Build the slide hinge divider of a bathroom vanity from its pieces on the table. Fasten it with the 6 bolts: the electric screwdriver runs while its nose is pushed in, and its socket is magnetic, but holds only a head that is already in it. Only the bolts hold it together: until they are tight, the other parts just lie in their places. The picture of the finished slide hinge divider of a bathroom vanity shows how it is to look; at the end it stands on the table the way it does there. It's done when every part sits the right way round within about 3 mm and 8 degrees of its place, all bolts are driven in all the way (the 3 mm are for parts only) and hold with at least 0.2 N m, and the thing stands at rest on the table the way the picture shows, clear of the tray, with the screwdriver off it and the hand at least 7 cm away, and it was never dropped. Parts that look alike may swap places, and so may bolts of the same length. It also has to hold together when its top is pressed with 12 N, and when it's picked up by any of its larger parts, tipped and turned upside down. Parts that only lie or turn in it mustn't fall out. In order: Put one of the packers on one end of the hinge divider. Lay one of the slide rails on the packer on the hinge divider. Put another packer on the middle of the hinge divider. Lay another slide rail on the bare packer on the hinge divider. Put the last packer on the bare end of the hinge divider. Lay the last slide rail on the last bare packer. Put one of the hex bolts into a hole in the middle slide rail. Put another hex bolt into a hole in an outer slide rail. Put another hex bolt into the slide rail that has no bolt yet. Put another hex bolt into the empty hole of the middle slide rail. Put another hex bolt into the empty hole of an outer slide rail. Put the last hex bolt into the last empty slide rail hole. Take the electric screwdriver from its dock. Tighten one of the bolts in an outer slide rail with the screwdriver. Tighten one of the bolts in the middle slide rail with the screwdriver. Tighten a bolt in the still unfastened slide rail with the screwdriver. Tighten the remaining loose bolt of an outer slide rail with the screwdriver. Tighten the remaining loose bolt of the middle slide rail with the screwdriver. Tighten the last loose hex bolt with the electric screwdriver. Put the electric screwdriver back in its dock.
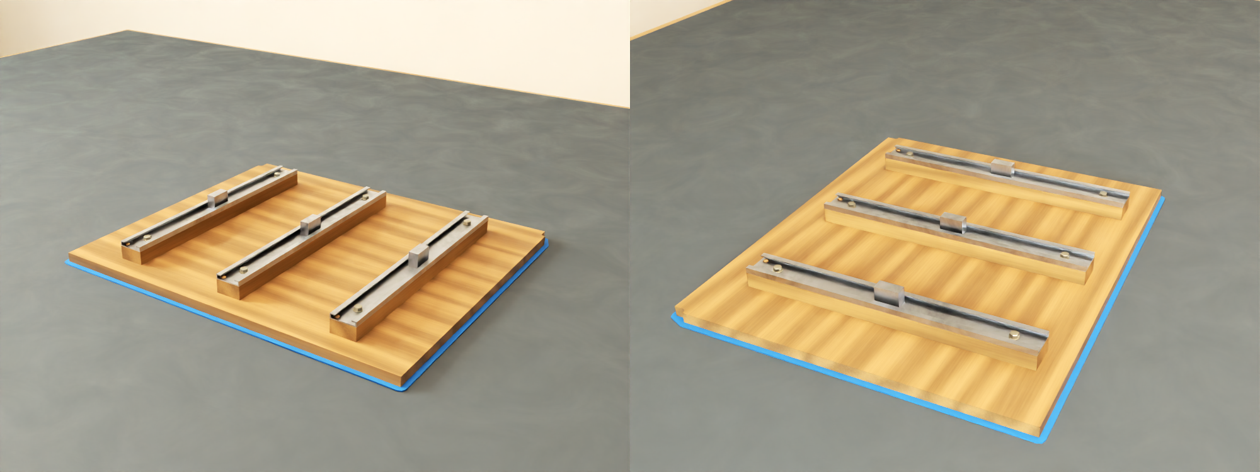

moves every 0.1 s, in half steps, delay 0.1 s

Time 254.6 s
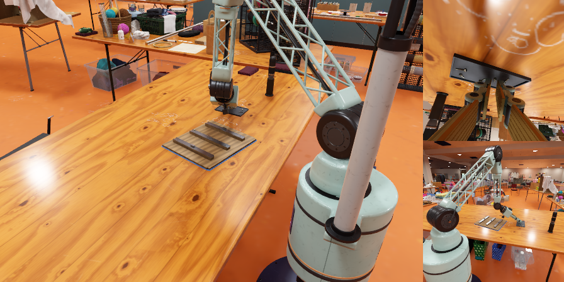C530 R521675638515559579402500518012e520510556

R500504500
R500504500
R500500500
hold
hold
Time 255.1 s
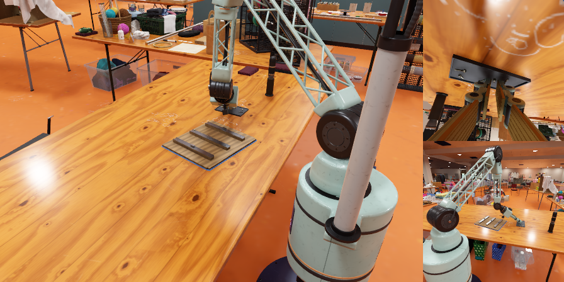C530 R521675638515559579402500518012e520510556

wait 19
R500502500500500500494
R500502500500500500494
R498504501500500500490
R499500498
